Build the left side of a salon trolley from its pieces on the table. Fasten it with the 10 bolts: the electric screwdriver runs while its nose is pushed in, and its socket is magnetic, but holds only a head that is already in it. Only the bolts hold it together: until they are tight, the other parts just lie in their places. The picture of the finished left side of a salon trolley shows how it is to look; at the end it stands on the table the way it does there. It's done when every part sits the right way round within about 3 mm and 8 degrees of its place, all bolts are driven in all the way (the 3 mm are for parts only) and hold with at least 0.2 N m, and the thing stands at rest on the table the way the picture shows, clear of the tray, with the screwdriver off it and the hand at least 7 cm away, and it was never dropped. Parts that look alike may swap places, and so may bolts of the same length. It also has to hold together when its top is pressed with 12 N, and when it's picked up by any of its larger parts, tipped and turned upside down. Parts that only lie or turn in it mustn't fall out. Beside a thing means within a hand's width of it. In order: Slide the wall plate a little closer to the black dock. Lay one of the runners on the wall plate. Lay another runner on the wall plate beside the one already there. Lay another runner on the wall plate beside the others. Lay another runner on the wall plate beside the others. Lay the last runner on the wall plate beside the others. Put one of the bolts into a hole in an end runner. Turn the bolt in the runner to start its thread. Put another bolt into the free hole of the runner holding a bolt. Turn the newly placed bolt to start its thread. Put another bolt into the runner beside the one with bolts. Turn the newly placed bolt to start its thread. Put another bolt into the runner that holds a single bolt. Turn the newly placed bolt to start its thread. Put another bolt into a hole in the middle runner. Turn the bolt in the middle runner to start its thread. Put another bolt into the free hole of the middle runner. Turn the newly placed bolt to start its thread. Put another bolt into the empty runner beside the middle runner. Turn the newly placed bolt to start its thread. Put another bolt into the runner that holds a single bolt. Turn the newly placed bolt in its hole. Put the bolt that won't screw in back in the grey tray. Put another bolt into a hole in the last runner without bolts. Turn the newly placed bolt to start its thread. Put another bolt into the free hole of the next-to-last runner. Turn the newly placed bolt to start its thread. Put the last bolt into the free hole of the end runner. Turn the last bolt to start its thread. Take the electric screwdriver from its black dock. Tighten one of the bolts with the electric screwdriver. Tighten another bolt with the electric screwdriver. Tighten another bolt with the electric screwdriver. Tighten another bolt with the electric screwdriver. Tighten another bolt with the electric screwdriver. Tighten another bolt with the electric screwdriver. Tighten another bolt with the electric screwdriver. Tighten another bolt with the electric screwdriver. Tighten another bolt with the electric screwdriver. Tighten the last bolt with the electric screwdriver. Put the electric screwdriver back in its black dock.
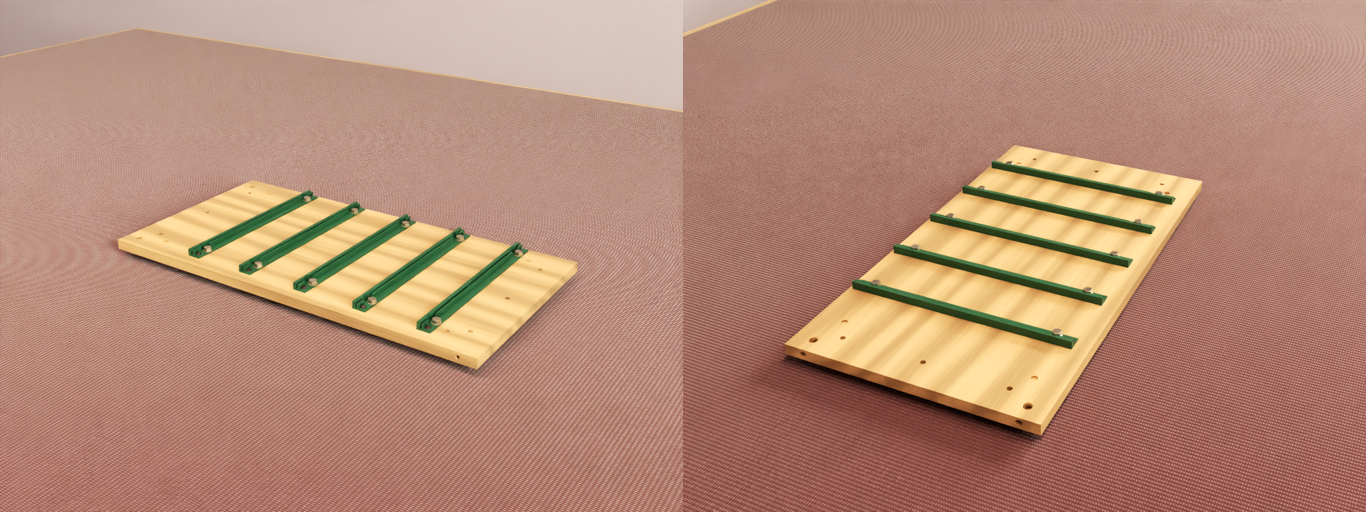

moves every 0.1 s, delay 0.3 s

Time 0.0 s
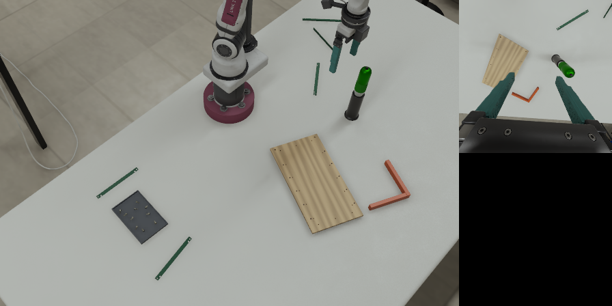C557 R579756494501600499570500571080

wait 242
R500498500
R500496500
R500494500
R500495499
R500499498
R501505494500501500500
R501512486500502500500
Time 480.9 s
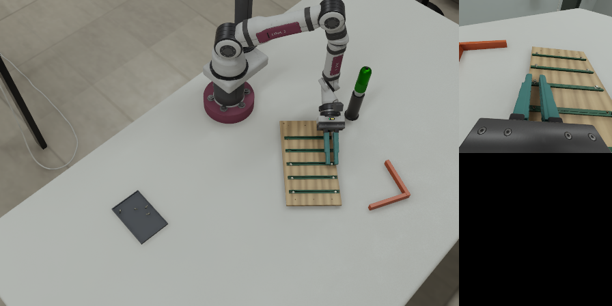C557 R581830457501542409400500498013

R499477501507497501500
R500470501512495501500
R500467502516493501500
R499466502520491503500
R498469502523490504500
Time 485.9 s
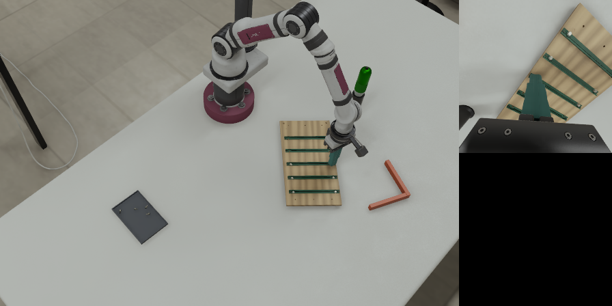C557 R582830458500600500414500449000

hold
R499502501
R499502501500507500500
R499502502500519500500
R499502501500534500500
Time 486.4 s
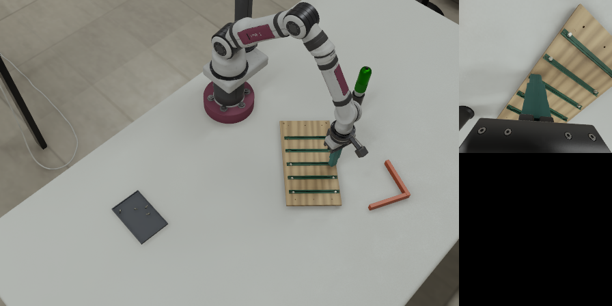C557 R582830458501600500414500449000

R499502501500547500500
R499502501500555501500
R499502501500558501500
R500502500500559500500
R500502500500559500500
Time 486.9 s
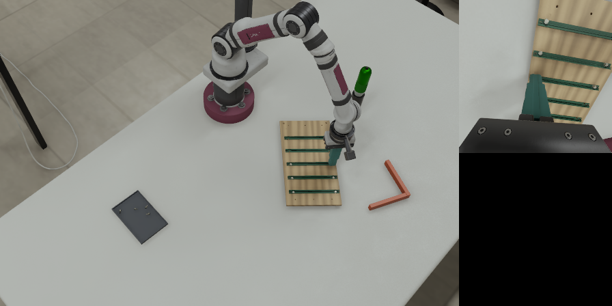C557 R581831458501600499401501511000

R500502500500558500500
R500502500500558500500
R500502500500559500500
R499502500500559500500
R499502501501559500500
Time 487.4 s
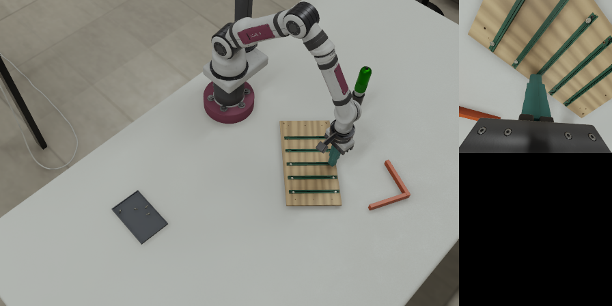C557 R581831458501600499460501591000

R500502501501559500500
R500502500500559500500
R500502500500558500500
R499502501500558500500
R499502501500558500500
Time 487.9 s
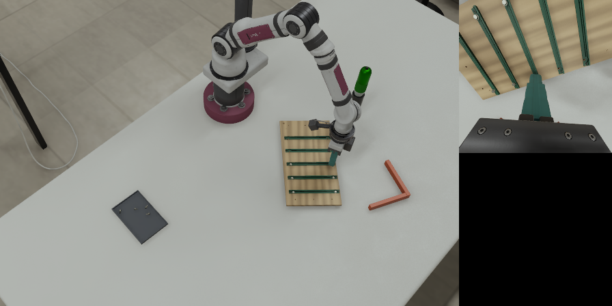C557 R581831459501600499560500580000

R500502501501558500500
R500502501501558500500
R500502500500559500500
R500502500500559500500
R500502500500559500500
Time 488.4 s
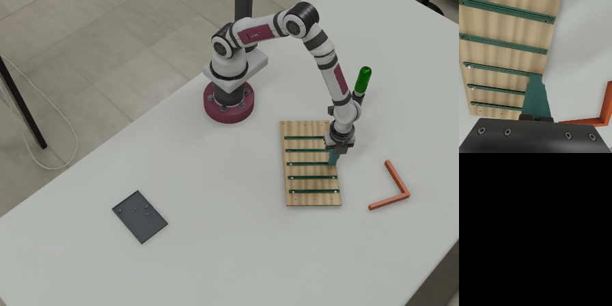C557 R581831459501600499600499500000

R500502501500559500500
R500502501500558500500
R500502501500558499500
R500502500500559499500
R500502500500558500500
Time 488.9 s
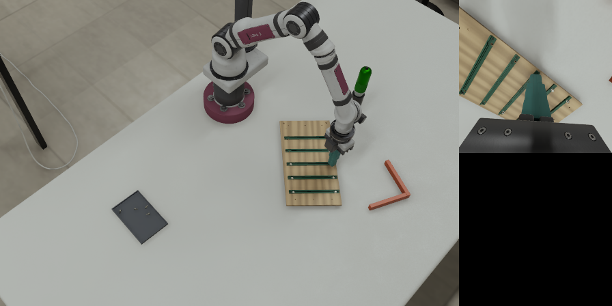C557 R581831459500600499540499408000

R500502500500552500500
R500502501500543500500
R500501501500528500500
R500500500500513500500
R500499500500490500500
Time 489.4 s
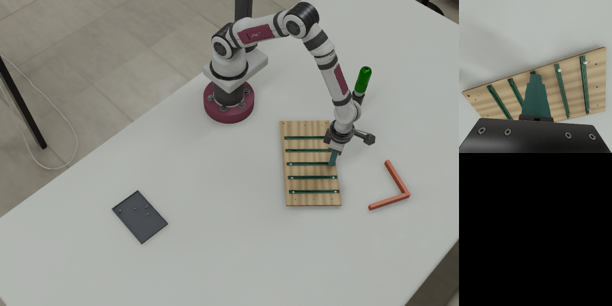C557 R582831458500600500449500414000

R500499500500467500500
R500499500500451500500
R500499500500444500500
R500499500500443500500
R500500500500443500500
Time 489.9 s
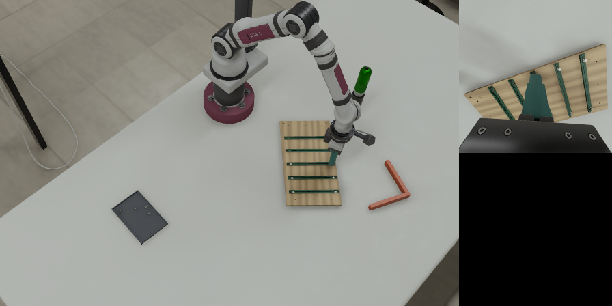C557 R582830458500600500476500403000

R500500500500442500500
R500500500500442500500
R500500500500442500500
R500501500500442500500
R500502500500457500500
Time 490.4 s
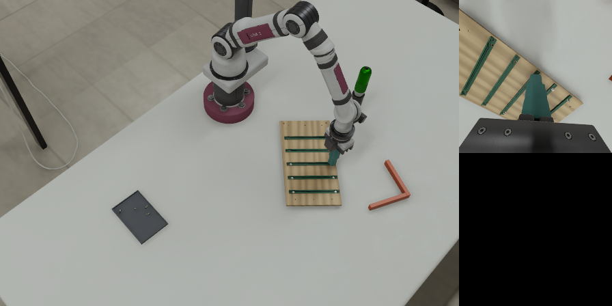C557 R581830459501600499572499431000

R500502500500480500500
R500502500500508501500
R500502500500534501500
R500502500500550500500
R500502500500556499500
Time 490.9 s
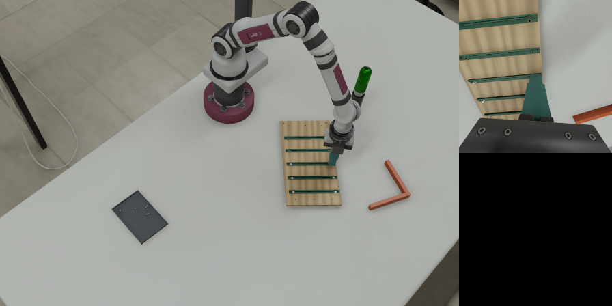C557 R581831459501600499597499477000

R500502500500558500500
R500502500500559500500
R500502500500559500500
R500502500500559500500
R500502500500559500500
